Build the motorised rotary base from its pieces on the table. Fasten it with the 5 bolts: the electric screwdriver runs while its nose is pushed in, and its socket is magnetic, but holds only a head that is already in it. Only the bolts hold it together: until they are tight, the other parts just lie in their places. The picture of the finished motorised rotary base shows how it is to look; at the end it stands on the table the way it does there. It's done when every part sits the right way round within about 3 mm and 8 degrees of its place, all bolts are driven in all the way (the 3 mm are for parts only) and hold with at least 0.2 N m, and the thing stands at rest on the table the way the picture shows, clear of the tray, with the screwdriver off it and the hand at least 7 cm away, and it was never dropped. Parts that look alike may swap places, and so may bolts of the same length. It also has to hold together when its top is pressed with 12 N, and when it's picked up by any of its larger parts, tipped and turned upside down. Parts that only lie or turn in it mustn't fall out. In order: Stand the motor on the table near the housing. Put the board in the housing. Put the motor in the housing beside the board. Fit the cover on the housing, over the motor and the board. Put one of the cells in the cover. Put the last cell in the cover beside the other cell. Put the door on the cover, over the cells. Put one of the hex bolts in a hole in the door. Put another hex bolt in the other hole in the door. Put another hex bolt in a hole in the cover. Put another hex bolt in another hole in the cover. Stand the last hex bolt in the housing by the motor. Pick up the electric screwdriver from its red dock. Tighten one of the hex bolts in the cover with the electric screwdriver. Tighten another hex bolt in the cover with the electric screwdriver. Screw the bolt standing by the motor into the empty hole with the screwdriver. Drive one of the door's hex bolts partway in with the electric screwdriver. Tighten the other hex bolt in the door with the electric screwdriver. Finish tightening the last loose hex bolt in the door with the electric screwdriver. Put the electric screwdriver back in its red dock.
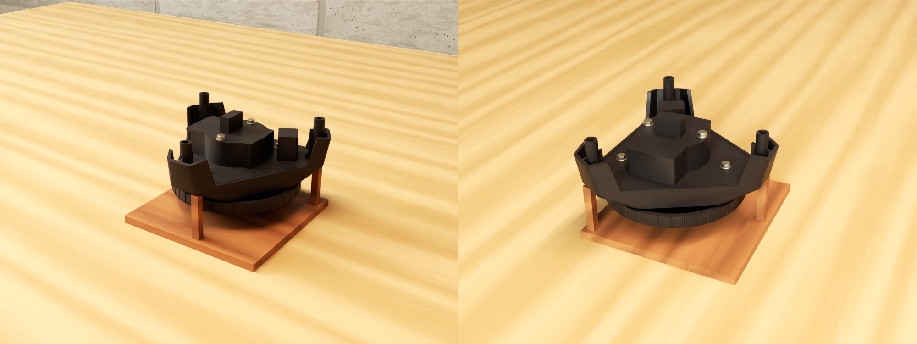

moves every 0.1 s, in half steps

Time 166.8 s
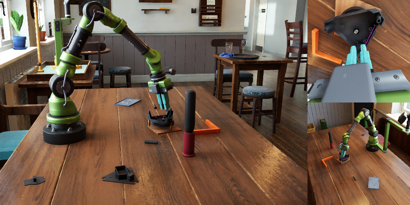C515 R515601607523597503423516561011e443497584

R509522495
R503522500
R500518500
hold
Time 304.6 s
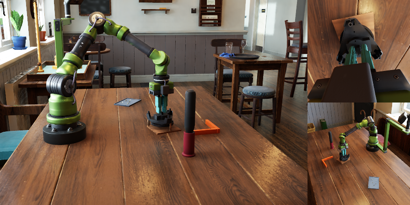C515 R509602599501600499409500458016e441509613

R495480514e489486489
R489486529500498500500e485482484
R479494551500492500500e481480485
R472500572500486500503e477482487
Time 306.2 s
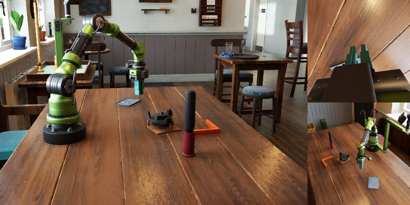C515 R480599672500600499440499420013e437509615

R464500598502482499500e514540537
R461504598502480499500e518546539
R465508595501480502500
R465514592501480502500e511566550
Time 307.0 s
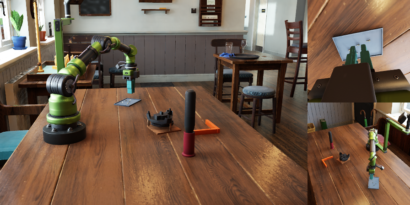C515 R468606704500600499458499409013e441532633

hold
hold
hold
R500500500
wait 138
R496500501500498500500
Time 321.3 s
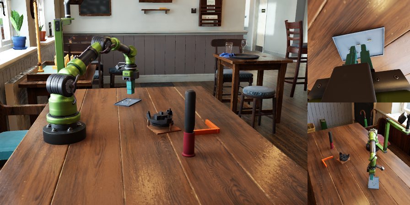C515 R468607704500600500458500409013e441533634

R489500499500496500500
R475500494500492500500e498482491
R463502491500490500500
R463512491500490500500e501482489
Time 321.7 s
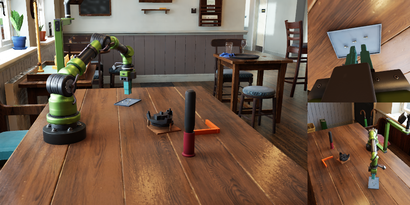C515 R463607703500600500463500407013e440529632

R465522494500490500500
R479522496500494500500
R492516499
R500510500
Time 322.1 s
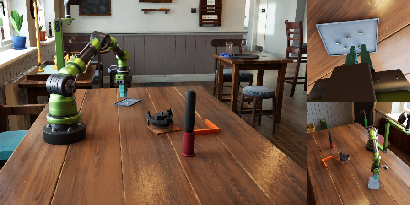C515 R458611702500600500467500406013e440528631

R500504500
hold
hold
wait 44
R500502500
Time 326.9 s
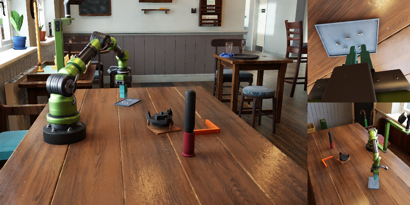C515 R458612702500600500467500406013e440528631

R500510500
R502522499
R502530499
R502534499
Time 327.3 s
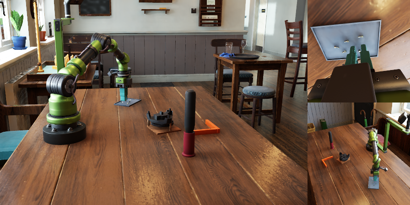C515 R458617702500600500467500406013e441530632

R502526499
R500514500
R500506500
hold
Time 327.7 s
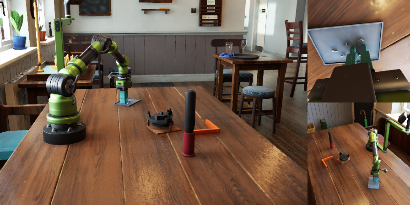C515 R458620702500600500467500406013e441532633

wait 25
R500502500500500500496
hold
R500500500500500500496
hold
R500500500500500500497
hold
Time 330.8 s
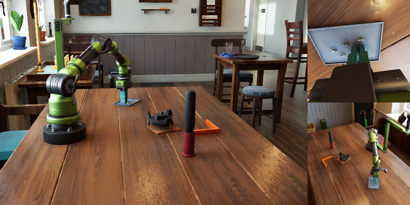C515 R458620702500600500467500406008e441532633

hold
R500500500500500500504
R500500500500500500504
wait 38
R500494500
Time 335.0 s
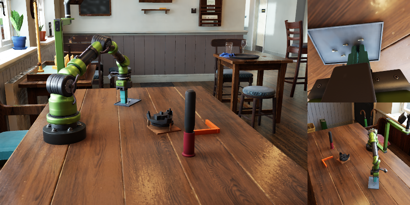C515 R458620702500600500467500406006e441532633

R500484500
R502470499
R504456495
R511442484
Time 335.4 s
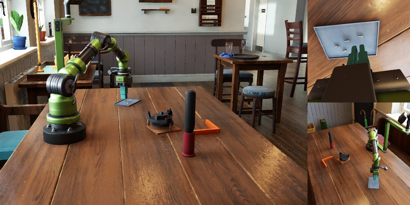C515 R459612701500600500467500406006e441528631

R521430469498504497500
R533430452495512494500
R543442432494518489500
R552462420495522486500
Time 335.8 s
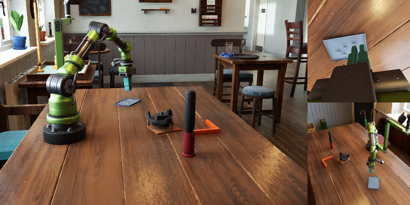C515 R467598689507600497458500409006e440517623

R557480413493524485500e500456454
R559492409491526485500
R559498409488526484500
R559500409488528484500
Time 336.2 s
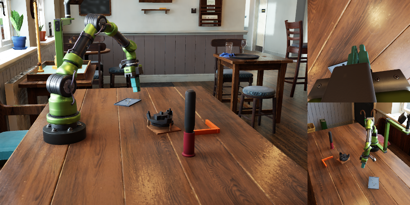C515 R480597669517598488441500419006e439508614

R559500409489528486500
R561500408489526486500
R561500408486526485500
R559500409485526487500
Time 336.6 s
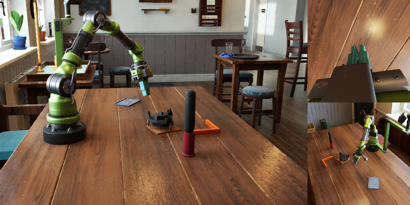C515 R493597649523594475426501433006e439505609

R559500409486526488500
R561500408486526488500
R561500408484526489500
R559502409484526489500
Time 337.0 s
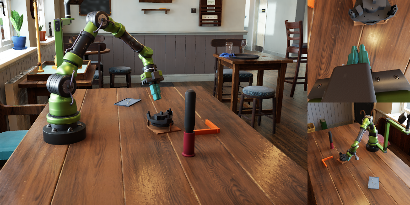C515 R507597629525588460414501449006e442506607

R557502411484526489500
R555500417485524491500
R548500428488520494500
R536500445492514496500
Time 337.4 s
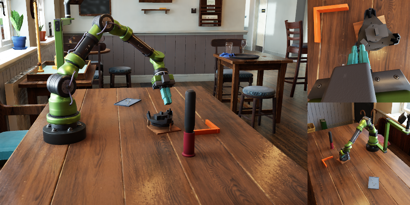C515 R518597612521582447407502465006e448509608

R520498467
R511498484
hold
hold
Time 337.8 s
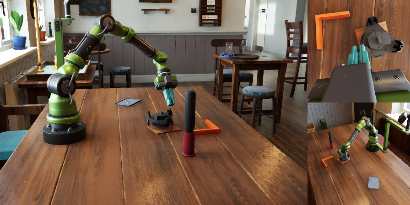C515 R520597608521582447406502466006e449510607

hold
hold
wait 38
R500500500497500500500
R501500502490500497500
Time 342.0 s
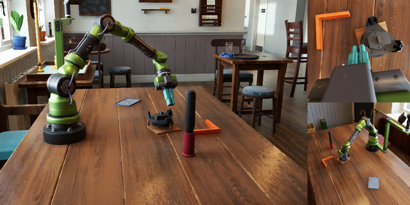C515 R520597609522581445406502466006e449510607

R500500503484498495500
R498500501478498494500
R498502501474498492500e502524532
R500504503472498494500
